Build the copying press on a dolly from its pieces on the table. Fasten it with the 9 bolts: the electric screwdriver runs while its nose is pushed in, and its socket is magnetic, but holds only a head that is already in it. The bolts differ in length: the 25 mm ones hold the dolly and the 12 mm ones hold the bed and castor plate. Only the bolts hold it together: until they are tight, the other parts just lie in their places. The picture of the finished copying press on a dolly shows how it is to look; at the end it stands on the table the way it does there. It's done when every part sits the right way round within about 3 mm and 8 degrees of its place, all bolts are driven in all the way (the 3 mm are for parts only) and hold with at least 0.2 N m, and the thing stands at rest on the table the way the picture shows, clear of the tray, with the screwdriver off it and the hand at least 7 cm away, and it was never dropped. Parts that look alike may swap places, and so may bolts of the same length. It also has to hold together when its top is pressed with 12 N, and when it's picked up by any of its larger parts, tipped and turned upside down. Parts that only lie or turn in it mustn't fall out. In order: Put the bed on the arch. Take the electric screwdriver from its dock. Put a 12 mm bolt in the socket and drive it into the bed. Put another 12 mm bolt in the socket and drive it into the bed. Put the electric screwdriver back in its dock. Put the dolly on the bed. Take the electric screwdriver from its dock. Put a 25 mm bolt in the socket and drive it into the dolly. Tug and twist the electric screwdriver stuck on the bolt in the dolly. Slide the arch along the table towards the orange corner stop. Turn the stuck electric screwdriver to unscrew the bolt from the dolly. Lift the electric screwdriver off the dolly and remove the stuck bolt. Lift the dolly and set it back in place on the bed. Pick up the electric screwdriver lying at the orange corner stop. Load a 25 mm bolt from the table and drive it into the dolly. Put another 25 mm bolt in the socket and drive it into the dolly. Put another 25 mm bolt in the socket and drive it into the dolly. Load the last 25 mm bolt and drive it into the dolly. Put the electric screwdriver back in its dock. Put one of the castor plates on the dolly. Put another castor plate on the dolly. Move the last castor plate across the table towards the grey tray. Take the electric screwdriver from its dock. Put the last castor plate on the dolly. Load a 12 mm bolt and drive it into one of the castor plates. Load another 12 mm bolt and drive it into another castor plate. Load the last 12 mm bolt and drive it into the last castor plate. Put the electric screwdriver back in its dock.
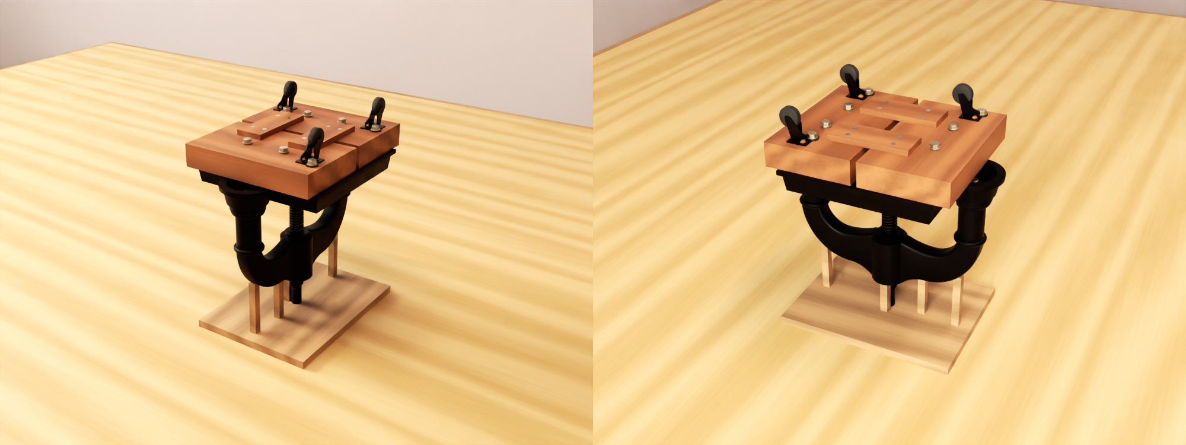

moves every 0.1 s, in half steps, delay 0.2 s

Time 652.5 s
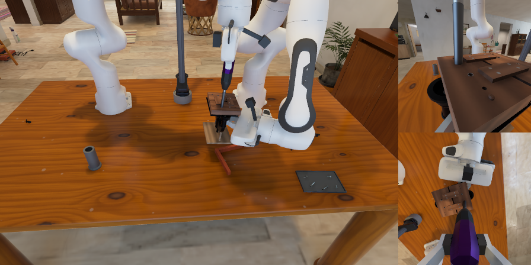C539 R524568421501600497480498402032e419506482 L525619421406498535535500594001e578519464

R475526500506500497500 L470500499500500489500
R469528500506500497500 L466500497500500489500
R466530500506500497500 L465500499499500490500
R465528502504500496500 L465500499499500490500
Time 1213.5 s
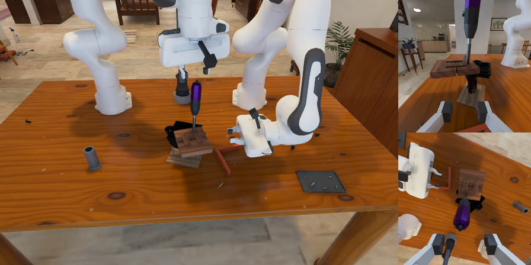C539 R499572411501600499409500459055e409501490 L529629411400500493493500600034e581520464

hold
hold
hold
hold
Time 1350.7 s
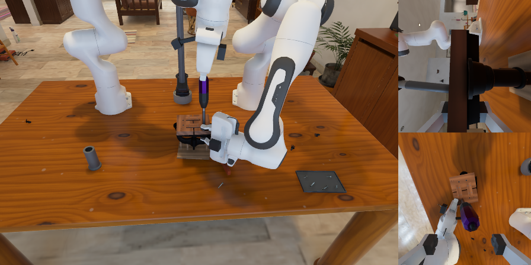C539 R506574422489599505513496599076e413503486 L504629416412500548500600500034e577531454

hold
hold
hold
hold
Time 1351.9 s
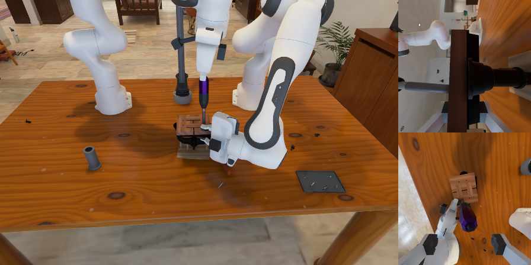C539 R506574422489599505513496599076e413503486 L504629416412500548500600500034e577531453

hold
R500500500500502500500
R500498500500504497500
R500494500500508497480
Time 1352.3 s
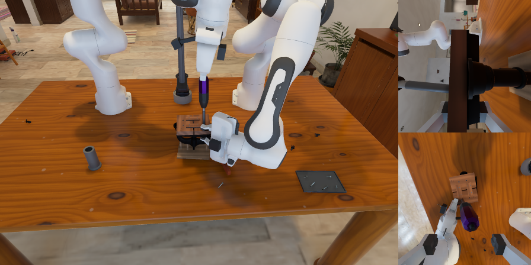C539 R506574422489599505514496599076e413503486 L504629416412500548500600500034e577531453

R499488499501514496500
R496486499503520494500
R494482497504526493500
R494482497506532491500
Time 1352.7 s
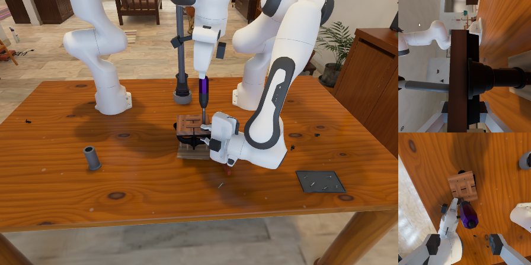C539 R506573422493600507522495598062e412503487 L504629416412500548500600500034e577531454

R491482497506534491500
R487484496506534491500
R484488493507534493500
R483494492508534491500
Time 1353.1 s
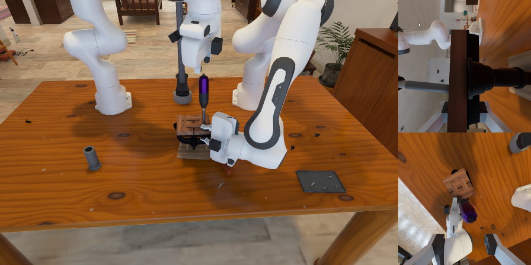C539 R504569422501599511544490589056e410502489 L504629416412500548500600500034e577531453

R482502493508534491500
R479506493510534493500
R480510492510534493500
R480514492511534494500
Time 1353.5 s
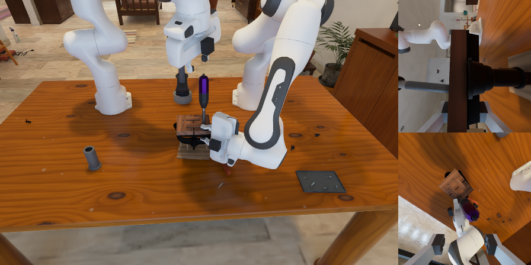C539 R500569420511598516567480572056e407500493 L504629416412500548500600500034e577531453

R483516494511534494500
R483518494513534496500
R484516493514532494500
R484518493514532494500
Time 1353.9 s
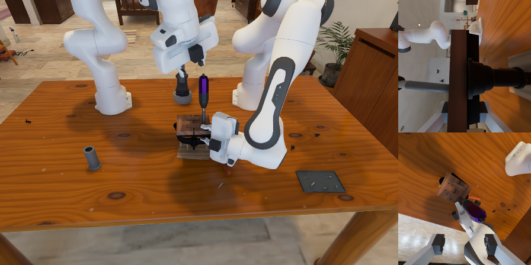C539 R496572419520596521582472550056e405500495 L504629416412500548500600500034e577531453

R483520494514532494500
R484518493514532497500
R484520493517532497500
R487520496517532497500
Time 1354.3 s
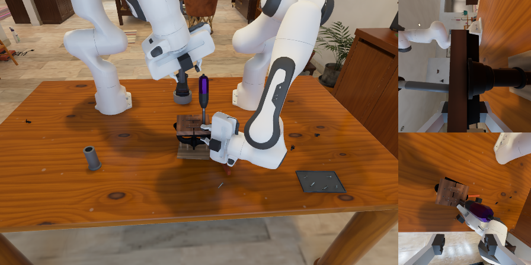C539 R492576417529592525590465525056e404499495 L504629416412500548500600500034e577531453

R487520496517530497500
R487518496517530497500
R484520493520530497500
R484522493520530497500
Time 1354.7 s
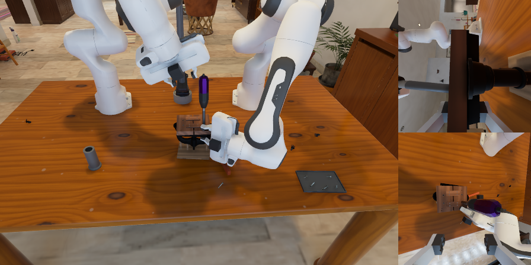C539 R490580416538588529592461498056e403499495 L504629416412500548500600500034e577531454

R486524494521530498500
R487520496521528498500
R486520494521528498500
R487518493521528498500
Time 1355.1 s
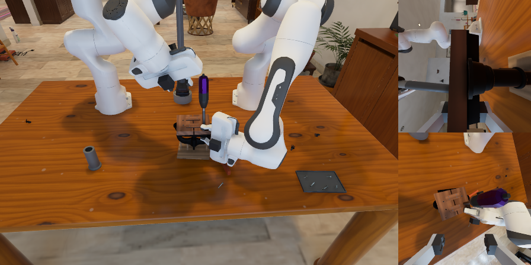C539 R487584415545583533589462474056e403499494 L504629416412500548500600500034e577531453

R487520496523528500500
R487520496524528501500
R489522494525526500500
R489522494525526500500
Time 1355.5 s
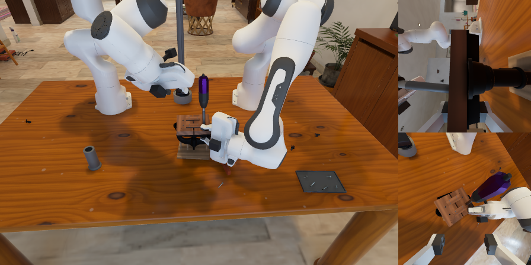C539 R484588414553577535580468450056e403500492 L504629416412500548500600500034e577531453

R487524496525524500500
R489520497525524500500
R490522496527524501500
R491520497527524501500
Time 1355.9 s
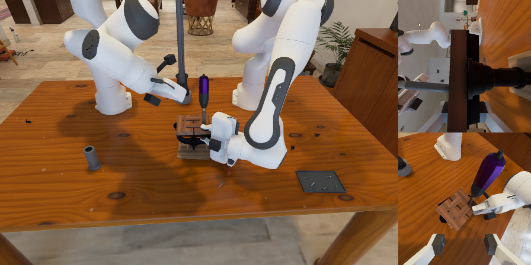C539 R481594413561569539567482428056e402501487 L504629416412500548500600500034e577531453

R489522497527522501500
R489522497528522500500
R487524496530522501500
R487522496530520501500
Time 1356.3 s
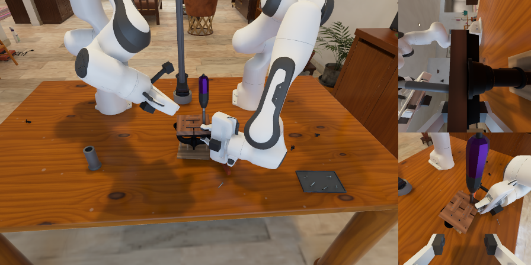C539 R479598413567562541555496416056e402501484 L504629416412500548500600500034e577531453

R489522494530520501500
R490522496531520503500
R489524497531518503500
R489522494531518503500
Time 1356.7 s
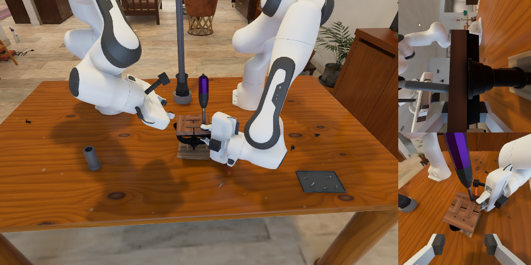C539 R477603412573553543539520410056e401504477 L504629416412500548500600500034e577531453

R489522494531516503500
R491522494531516503500
R490522496533516501500
R490522496533514501500
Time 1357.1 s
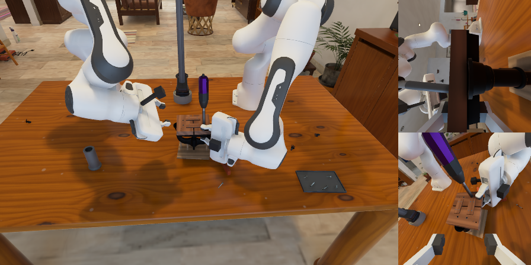C539 R475608411578544545526542413056e401506471 L504629416412500548500600500034e577531453

R490524496534514503500
R491524497533514504500
R491522497534512503500 Le492498500
R493522496534512503500
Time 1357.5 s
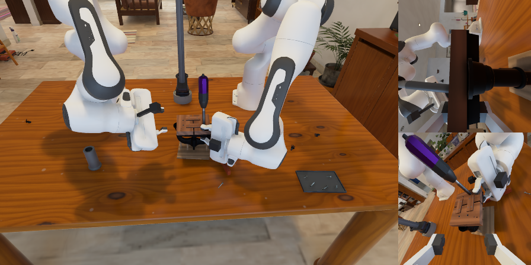C539 R473612410582535546517561423056e400509466 L504629416412500548500600500034e577531453

R494524497534510503500
R496524499534510503500
R493526499534510503500
R494526497534508503500
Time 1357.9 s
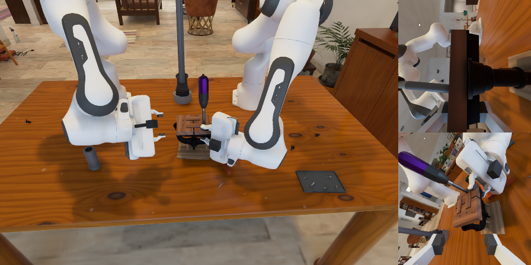C539 R471617409585525547510579440056e399513460 L504629416412500547500600500034e576531454

R496526499535508504500
R499524501535506504500
R501522501534506503500
R506524503534506503500
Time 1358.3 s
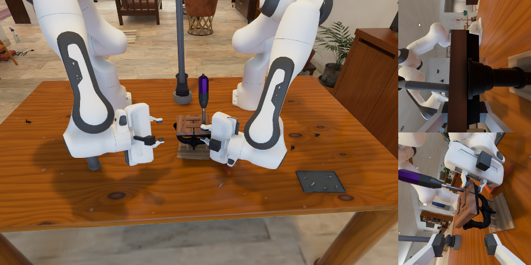C539 R470623409587514547503594466056e398520451 L504629416412500547500600500034e576531454

R509522506534504503500
R511518508531502503500
R516514510524502501500
R520510511517502500500
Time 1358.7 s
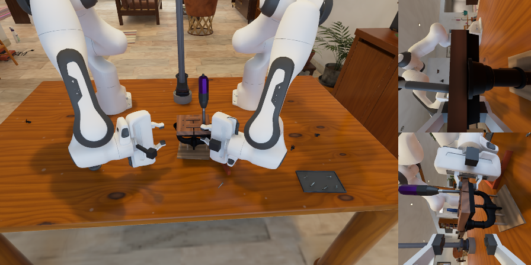C539 R472627410588505546501599488056e398525447 L504629416412500547500600500034e576531454

R523506514510502501500
R520504511504502501500
R516502507
R509502503500500500500
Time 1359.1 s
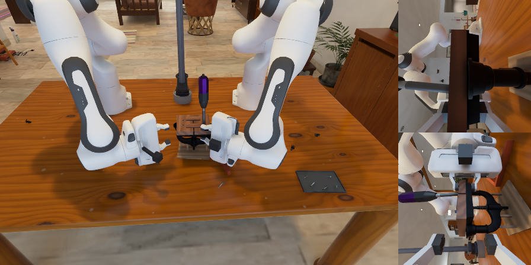C539 R476629412589501546500600499056e399527444 L504629416412500548500600500034e576531454

R504500501
R501500501
hold
hold
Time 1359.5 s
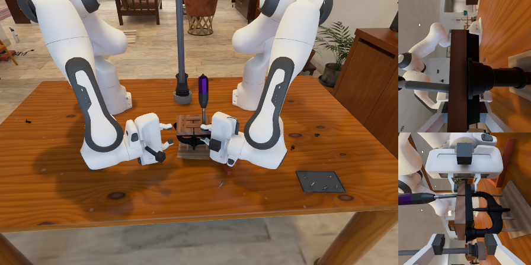C539 R478630413589500546500600500056e400528444 L504629416412500548500600500034e576531454

hold
hold
hold
hold
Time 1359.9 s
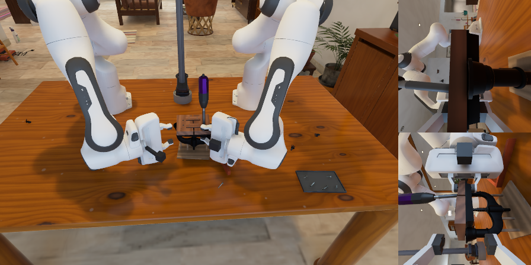C539 R478629413589500546500600500056e400528444 L504629416412500548500600500034e576531454

hold
hold
hold
hold
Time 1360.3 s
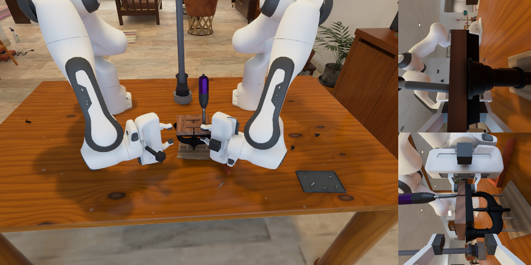C539 R478629413589500546500600499056e400528444 L504629416412500548500600500034e576531454

hold
hold
hold
hold
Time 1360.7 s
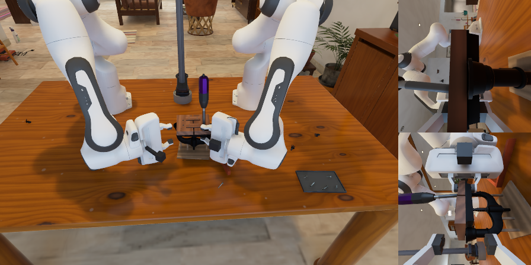C539 R478629413589500546500600499056e400528444 L504629416412500548500600500034e576531454

hold
hold
hold
hold
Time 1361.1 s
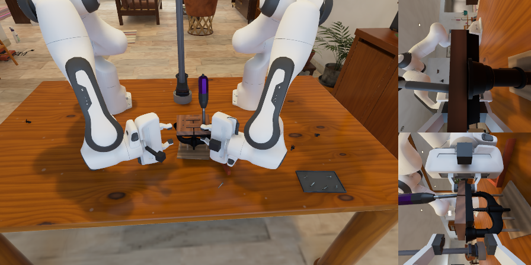C539 R478629413589500546500600499056e400528444 L504629416412500548500600500034e576531454

hold
hold
hold
hold
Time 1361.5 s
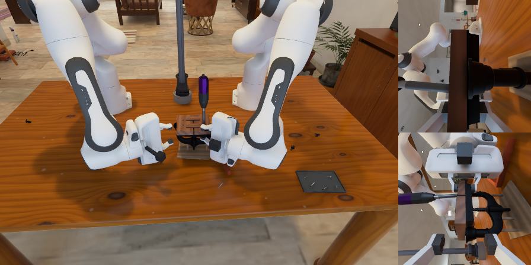C539 R478629413589500546500600499056e400528444 L504629416412500548500600500034e576531454

hold
hold
hold
hold
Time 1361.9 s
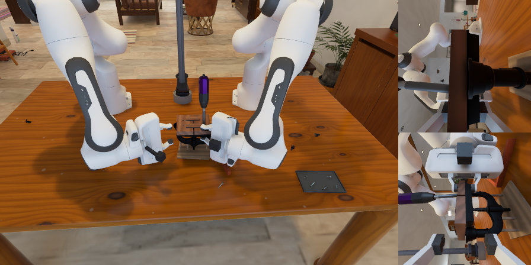C539 R478629413589500546500600499056e400528444 L504629416412500548500600500034e576531454

hold
hold
hold
hold
